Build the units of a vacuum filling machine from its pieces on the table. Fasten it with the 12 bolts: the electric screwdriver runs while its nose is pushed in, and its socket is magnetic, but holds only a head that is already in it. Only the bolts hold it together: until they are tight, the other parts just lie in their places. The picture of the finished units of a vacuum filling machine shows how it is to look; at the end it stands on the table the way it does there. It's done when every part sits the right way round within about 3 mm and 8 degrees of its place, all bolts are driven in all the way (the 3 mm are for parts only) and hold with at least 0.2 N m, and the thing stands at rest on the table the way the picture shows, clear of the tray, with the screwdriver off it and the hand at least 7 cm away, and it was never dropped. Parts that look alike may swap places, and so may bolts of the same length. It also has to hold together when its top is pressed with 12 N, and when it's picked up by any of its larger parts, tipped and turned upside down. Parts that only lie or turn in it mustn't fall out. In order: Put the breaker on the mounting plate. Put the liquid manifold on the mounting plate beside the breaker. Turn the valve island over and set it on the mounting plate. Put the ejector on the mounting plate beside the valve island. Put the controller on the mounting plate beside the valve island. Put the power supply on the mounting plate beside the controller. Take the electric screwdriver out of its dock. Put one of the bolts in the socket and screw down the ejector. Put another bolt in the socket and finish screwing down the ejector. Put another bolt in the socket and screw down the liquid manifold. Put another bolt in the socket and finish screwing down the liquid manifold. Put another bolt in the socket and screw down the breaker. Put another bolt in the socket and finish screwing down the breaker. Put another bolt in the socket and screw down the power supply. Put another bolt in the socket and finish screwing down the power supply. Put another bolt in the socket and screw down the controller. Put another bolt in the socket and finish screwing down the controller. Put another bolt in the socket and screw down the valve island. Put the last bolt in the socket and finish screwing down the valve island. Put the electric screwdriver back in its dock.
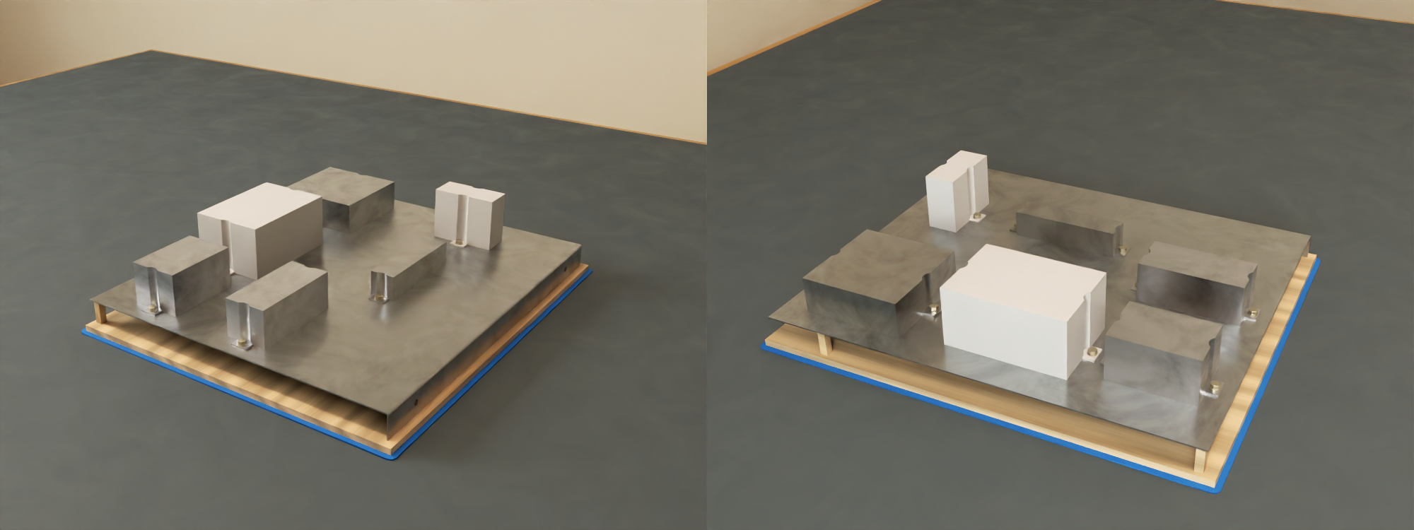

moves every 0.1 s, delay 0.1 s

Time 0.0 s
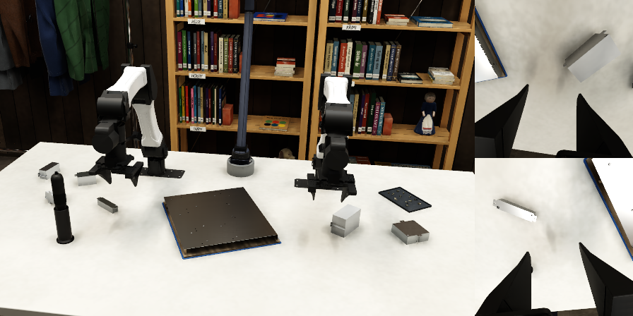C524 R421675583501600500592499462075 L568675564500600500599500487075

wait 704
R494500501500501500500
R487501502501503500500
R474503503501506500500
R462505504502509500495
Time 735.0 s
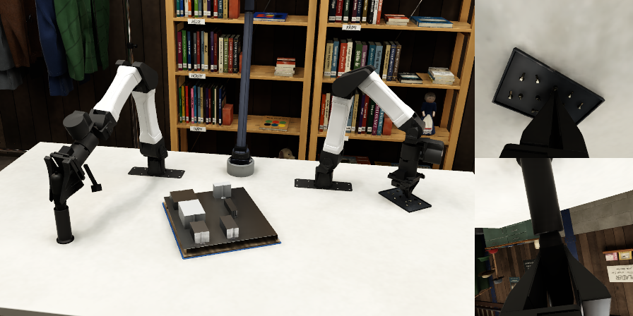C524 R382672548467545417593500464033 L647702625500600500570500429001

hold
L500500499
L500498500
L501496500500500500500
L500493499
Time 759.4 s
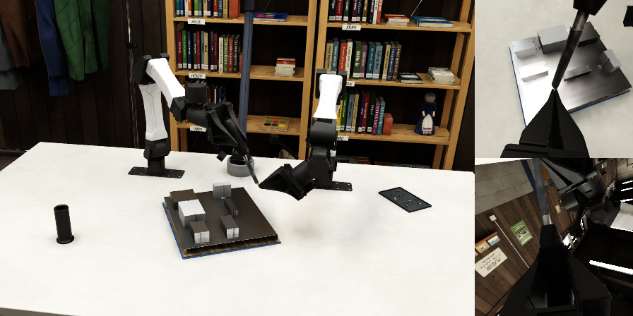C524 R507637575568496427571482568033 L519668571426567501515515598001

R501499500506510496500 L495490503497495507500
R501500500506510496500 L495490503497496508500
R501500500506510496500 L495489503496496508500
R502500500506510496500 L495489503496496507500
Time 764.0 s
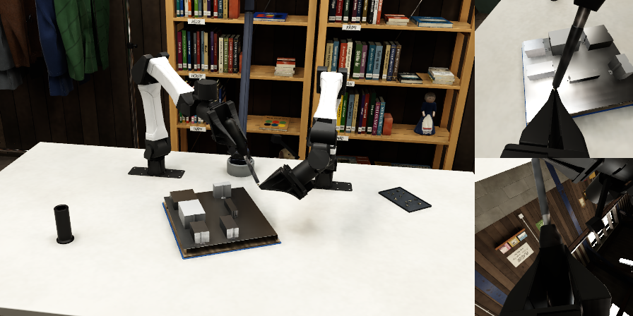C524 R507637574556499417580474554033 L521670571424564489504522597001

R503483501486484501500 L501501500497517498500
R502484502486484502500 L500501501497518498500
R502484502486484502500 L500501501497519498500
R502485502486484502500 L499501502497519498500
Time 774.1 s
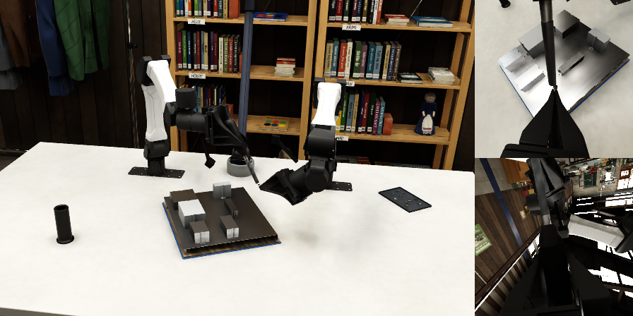C524 R508637576590493458542503590033 L520669571429568518549529582001

R500488499495500498500 L499497500
R500489499 L499497500501500501500
R500491500 L499497501
R500491500496500498500 L498497500
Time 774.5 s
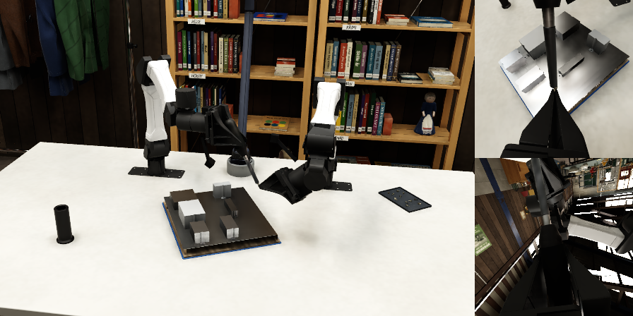C524 R508637576590493458542503590033 L520669571429568519549529582001

R500492499 L497497499501500502500
R501493499497500499500 L497496499
L497496499
R500494499 L497495499501499502500
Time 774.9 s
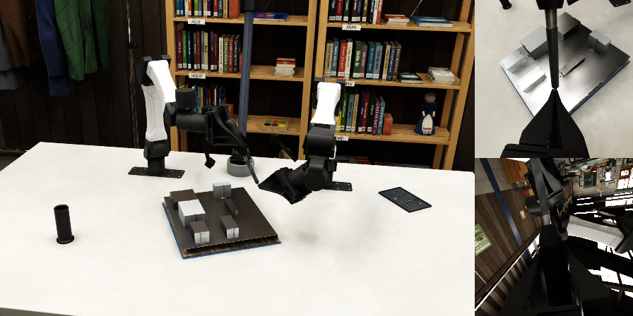C524 R508637576590493458542503590033 L519668570429568519549529582001

R500495500498500499500 L497496499
L497496500505498501500
R500496500 L498496500510495499500
R500496500499499500500 L499495501513492498500
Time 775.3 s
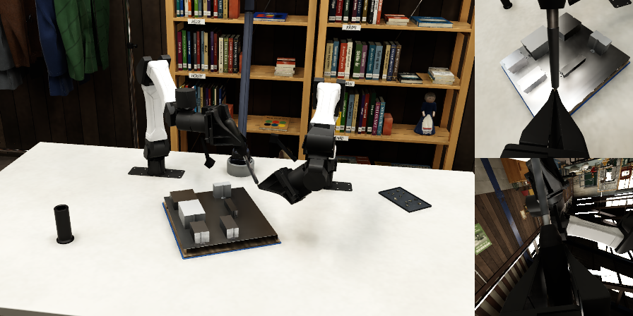C524 R508637576590493458543503590033 L519668570429568520548526584001

R500497500 L499495501514491498500
L499495502514492498500
L499494503512493499500
R501498500501502499500 L498494504508493501500
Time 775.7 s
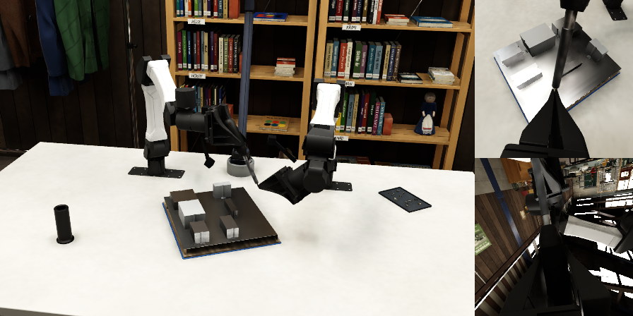C524 R508637576591493458542503591033 L520668570431568524540509591001

R501499501503506497500 L498493503504493503500
R500499500505510496500 L498493502500493505500
R500499499505511496500 L497492502498494506500
R499499499506511497500 L496492501498494506500
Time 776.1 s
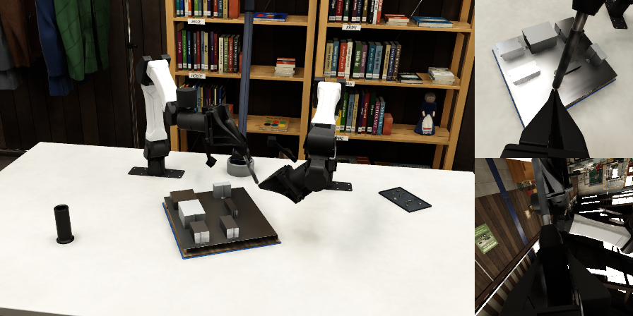C524 R508637576587493450550498587033 L520668571429568520532507594001

R499499499506511497500 L496492501498493506500
R500499499506511497500 L497492501498493506500
R500500499506511497500 L497492501497494506500
R500500499506511496500 L496492502497494506500
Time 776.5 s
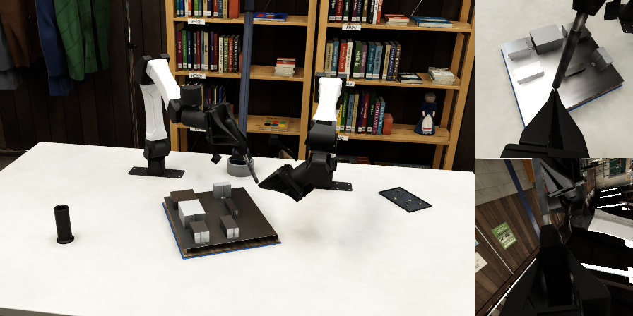C524 R508637576578494438561490578033 L520668571427567510524511596001

R499500499505511496500 L496492502497494506500
R500500499505511496500 L496492501497494506500
R500499500506511497500 L496492501496495506500
R500499500506511497500 L496492501496495506500
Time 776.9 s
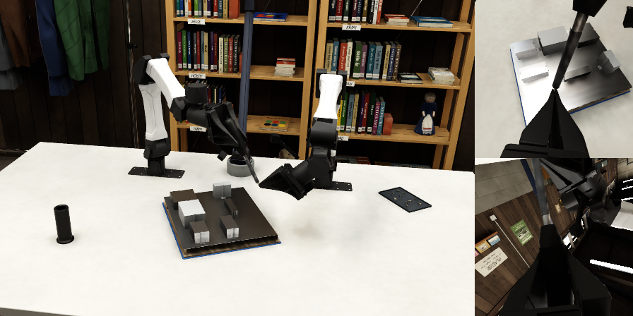C524 R508637575568496427571482567033 L519668571425566501515516597001

R500499500506511497500 L496491501496495506500
R500500500506511496500 L497492500496495506500
R500501499506510496500 L497492501496495506500
R500497499504508496500 L498495500497495504500
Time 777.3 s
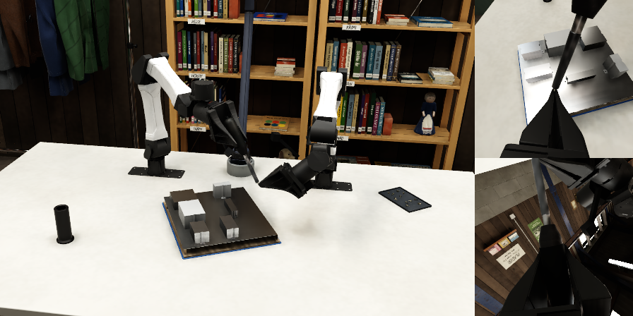C524 R507637575556499417580474554033 L519668571423564492507521597001

R501489499499505495500 L501501498498496501500
R501486499496502495500 L502504498499498499500
L502505498
L502504497
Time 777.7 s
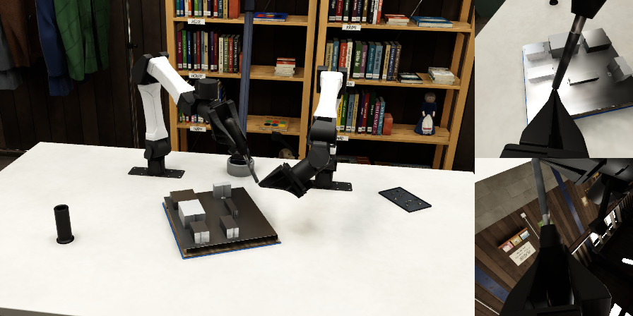C524 R507637574551501414583471548033 L520668571423563488503523597001

hold
hold
L502503498
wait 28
L501503498499499499514
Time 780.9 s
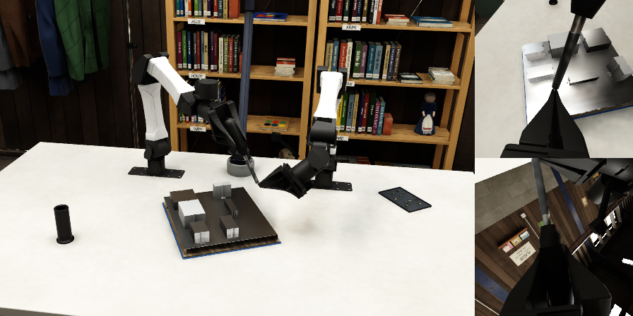C524 R507637574551501414583471549033 L520669571423563488503523597001

L501502498499499499509
R501484498 L500501499500500499500
L499501499
L500501499500500500500
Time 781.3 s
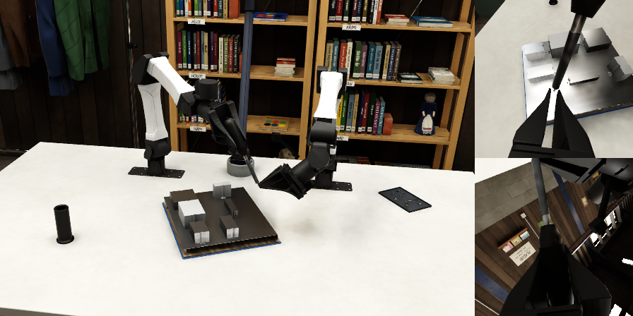C524 R507637574551501414583471548033 L519669571423563488504523597010

R501483499
R500482499 L500501499
R501484492497499500500 L503502499
R503489478499499506500 L507502499
R504495465501499511500 L512499500
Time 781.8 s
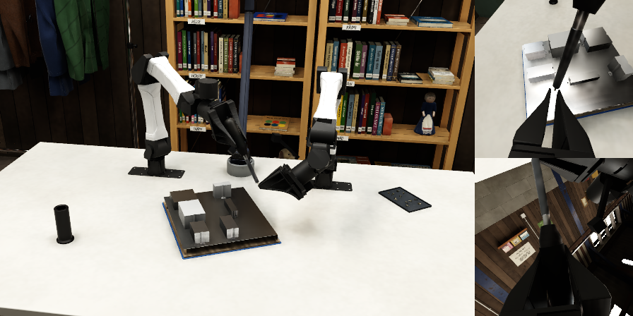C524 R507637573551503414583473549033 L520669570423563488504523597010

R503502457502498514500 L515495501
R501508453504498515500 L514493502
R499512451505497516500 L511494501
R496516451505496515500 L507496501
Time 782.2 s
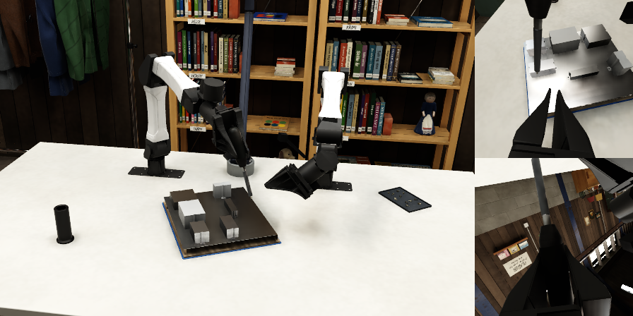C524 R507643558551522417586488549033 L525668571423563488504523597010

R493519452506496514500
R493521462504497510500
R497519475501498505500
R500515486
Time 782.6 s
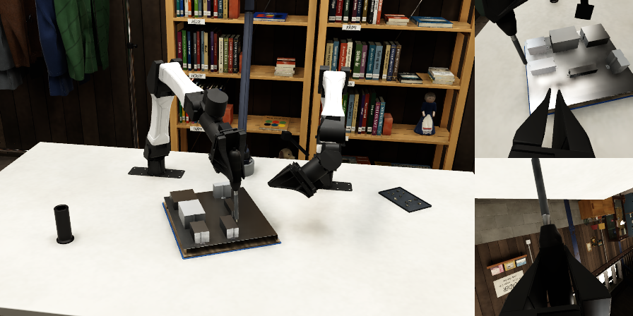C524 R504654544548541423585499552033 L526667571423563488503523597010

R504509493
R505502495
R504496495
R504492495
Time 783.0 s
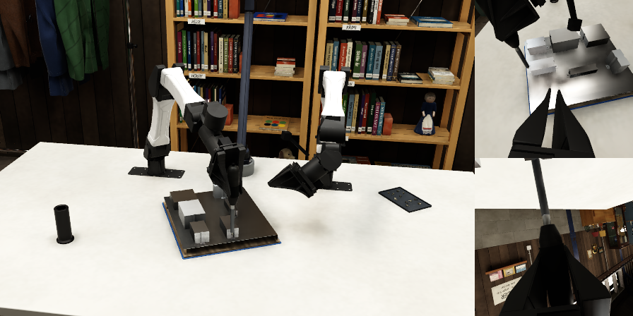C524 R504661543548543423585499553033 L526667571423563488503523597010

hold
hold
hold
hold
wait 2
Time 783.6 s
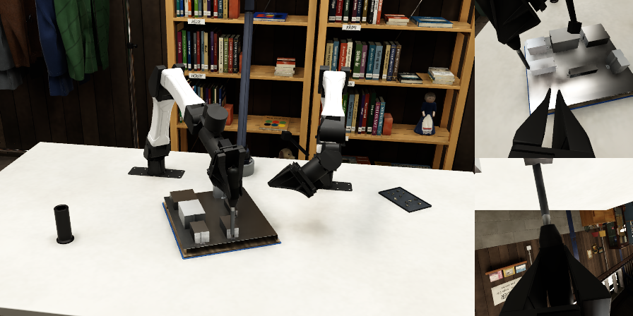C524 R504662543548543423585499553033 L526667571423563488503523597010

hold
hold
hold
hold
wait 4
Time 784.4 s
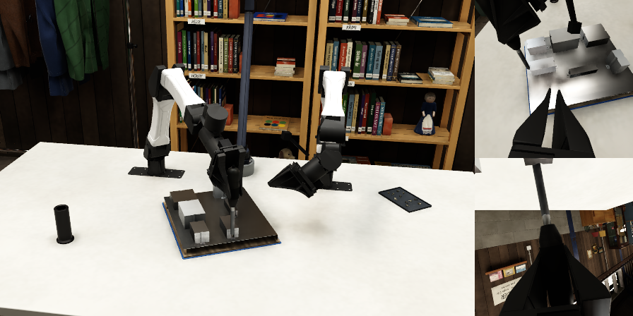C524 R504662543548543423585499553033 L526667571423563488503523597010

hold
hold
hold
hold
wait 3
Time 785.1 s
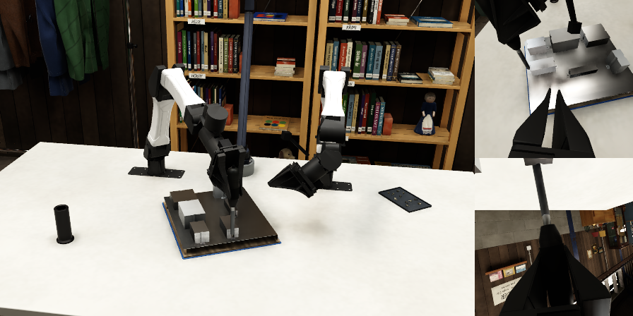C524 R504662543548543423585499553033 L526667571423563488503523597010

hold
hold
hold
hold
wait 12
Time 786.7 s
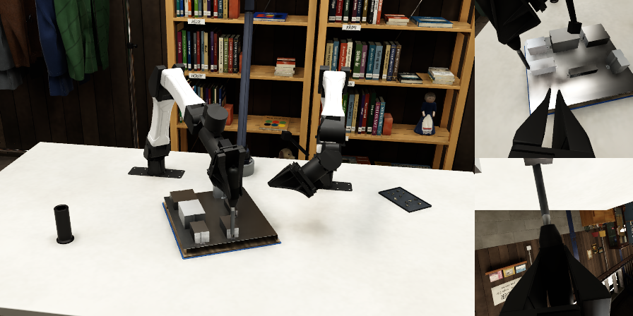C524 R504662543548543424585499553033 L526667571423563488503523597010

hold
hold
hold
hold
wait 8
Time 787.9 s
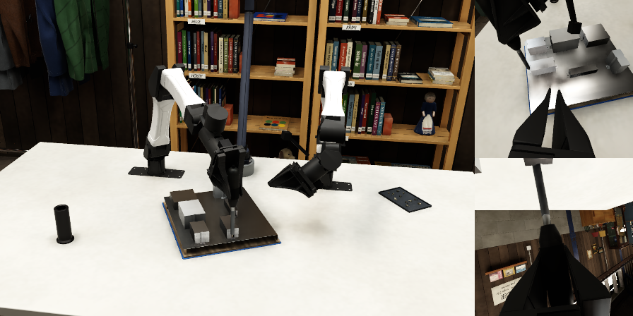C524 R504662543548543424585499553033 L526667571423563488503523597010

hold
hold
hold
hold
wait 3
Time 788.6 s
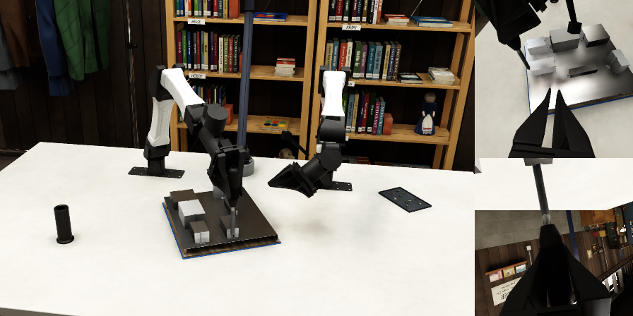C524 R504662543548543424585499553033 L526667571423563488503523597010

hold
hold
hold
hold
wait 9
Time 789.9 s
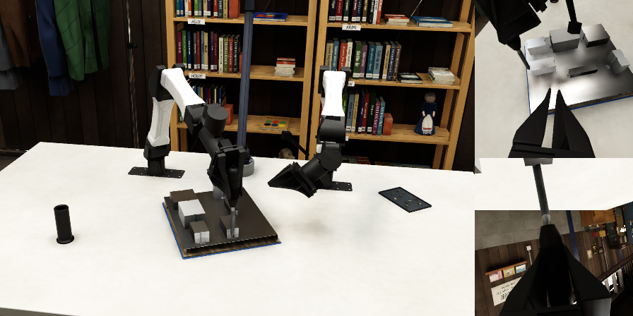C524 R504662543548543424585499553033 L526667571423563488503523597010

hold
hold
hold
hold
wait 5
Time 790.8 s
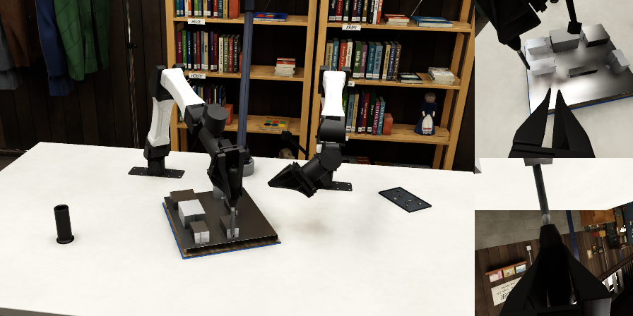C524 R504662543548543424585499553033 L526667571423563488503523597010

hold
hold
hold
hold
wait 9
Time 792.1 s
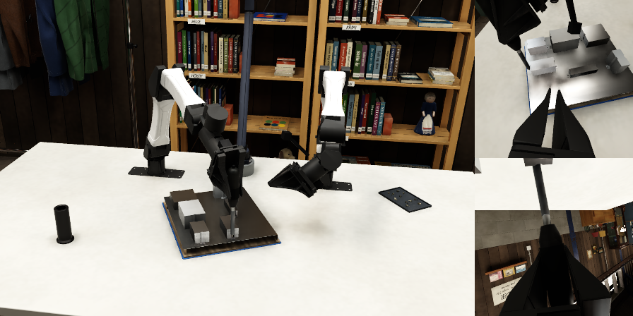C524 R504662543548543424585499553033 L526667571423563488503523597010

hold
hold
hold
hold
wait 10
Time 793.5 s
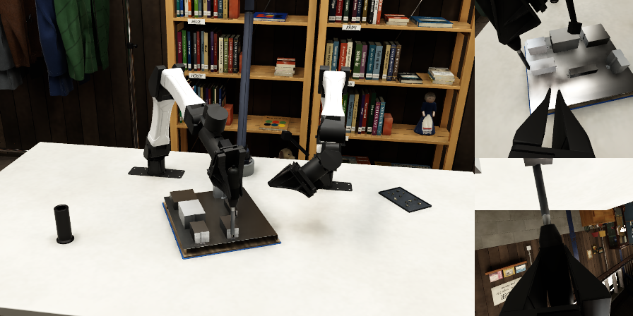C524 R504662543548543424585499553033 L526667571423563488503523597010

hold
hold
hold
hold
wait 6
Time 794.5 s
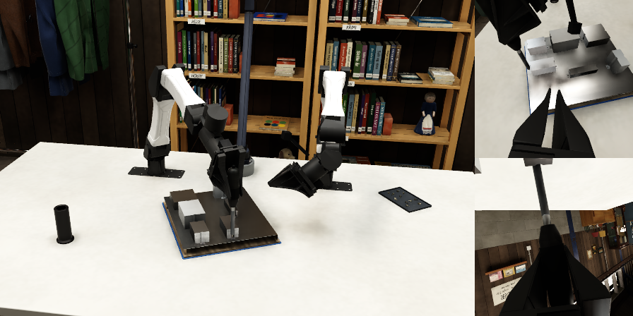C524 R504662543548543424585499553033 L526667571423563488503523597010

hold
hold
hold
hold
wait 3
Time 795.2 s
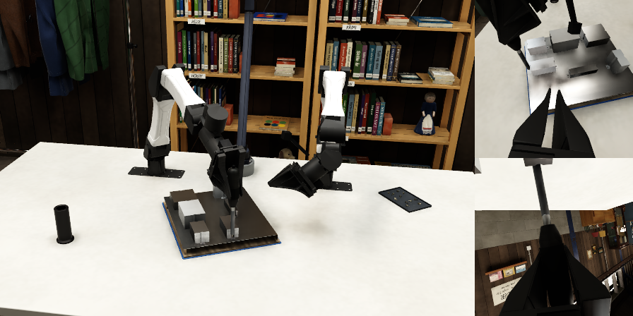C524 R504662543548543424585499553033 L526667571423563488503523597010

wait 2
R504489495 L502500500499501500500
R504492498496499497500 L506502499497501498500
R503494501 L512506497494501496500
R503493500 L521510495490502493500
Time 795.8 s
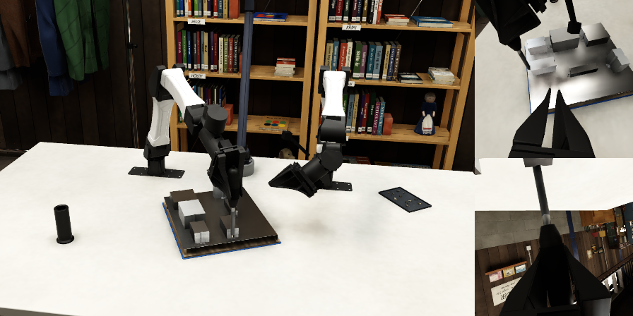C524 R504663543548543424585499553033 L528668571424563487505526597010

R502493499 L528513495487504491500
R502493498 L533514495485506489500
R503494497 L535515497485506488500
R503494497 L536515497486506487500
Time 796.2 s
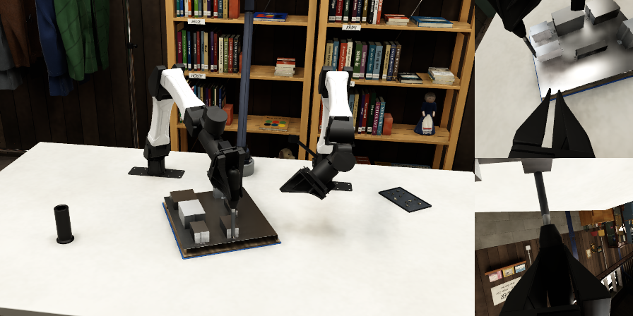C524 R504664544549542424585499553033 L538672569431569479514541590010

R502494497 L537515498486507487500
R502494497 L538515500487508486500
R503495497 L540515502488509486500
R503495497 L541515503489509485500
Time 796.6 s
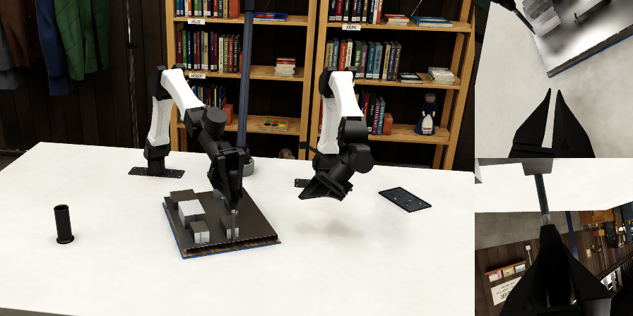C524 R504665544549542423585499553033 L552678568442576472530552580010

R502496497498500499500 L542515505489510485500
R500498497499500499500 L543515506490510485500
R499500497501500500500 L543514509492511485500
R500503499503500501500 L543514512493511484500
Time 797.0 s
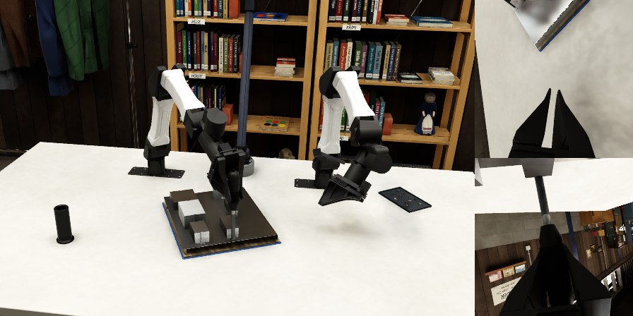C524 R504666544548543424585499553033 L568683570454583468550554568010

R499504500503500501500 L544513514494512484500
R499504501503500501500 L544512515495513485500
R499504502 L544511516496513485500
L545511519497514485500
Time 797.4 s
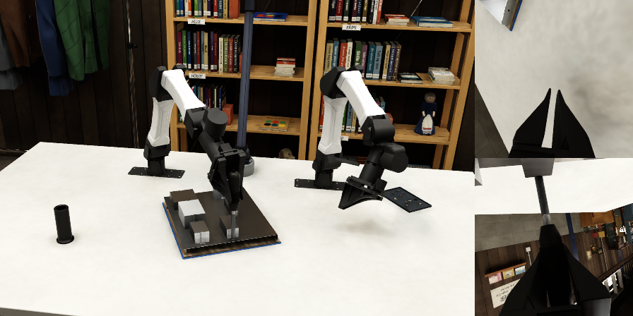C524 R504666543548544424585499553033 L584688576466588468570547555010

L544511521498514485500
L543510523500515486500
L542509525501515486500
L542507528501516487500
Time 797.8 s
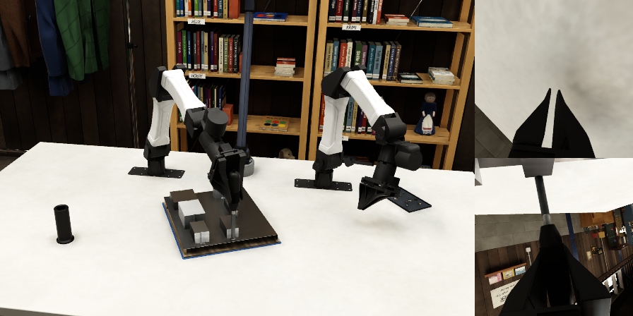C524 R504666543548544424585499553033 L601692584478593472586532539010

L541505530502516487500
L540503531503517488500
L539502532504517489500
L537502533505517490500
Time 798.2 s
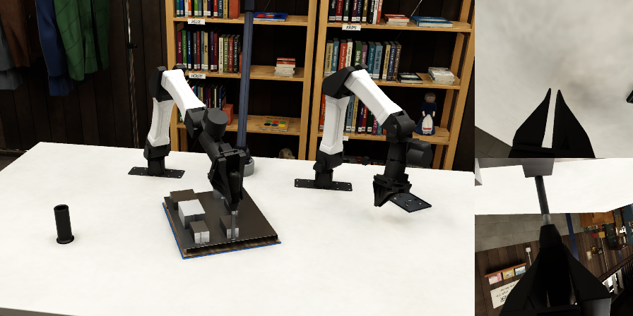C524 R504666543548544424585499553033 L616694595488597478597516520010

L535501534506517491500
L534500535507518492500
L532500537507519493500
L529499537507519494500
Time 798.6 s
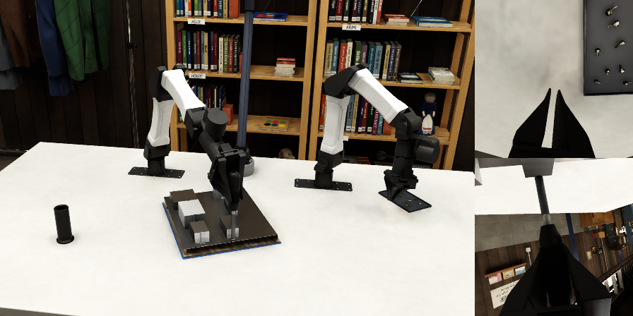C524 R504666543548544424585499553033 L629694608496599488600504499010

L525499536508518496500
L523501534508517497500
L519505529507514498500
L511510518504509499500
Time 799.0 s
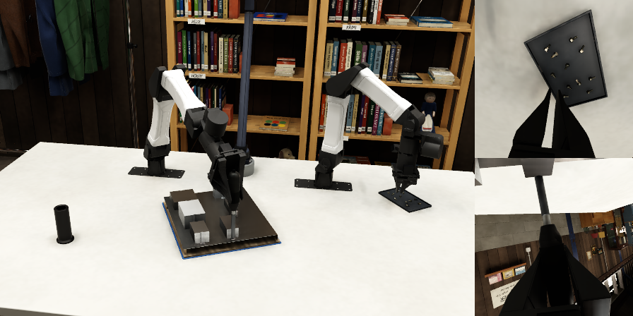C524 R504666543548544424585499553033 L638694621499600498597500477010

L505512509
L502509503
L501505500
hold
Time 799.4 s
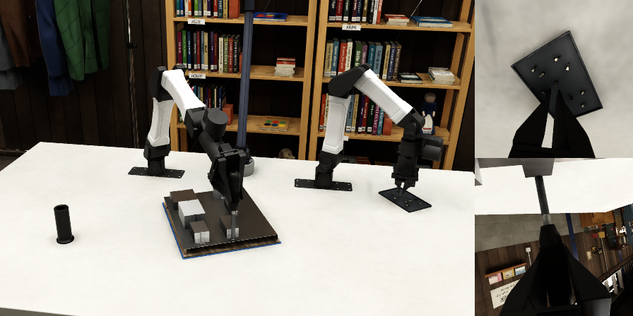C524 R504666543548544424585499553033 L640698624500600500596500471010

hold
L500501501
hold
hold
hold
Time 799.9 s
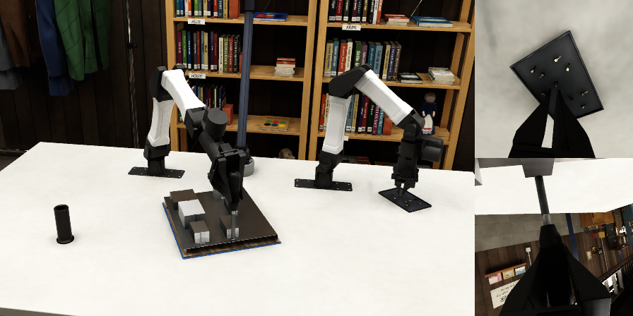C524 R504666543548544424585499553033 L640698624500600500596500471010

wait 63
L501501500501500499500
L501503499
L502504500502499498500
L501506499
L501507499
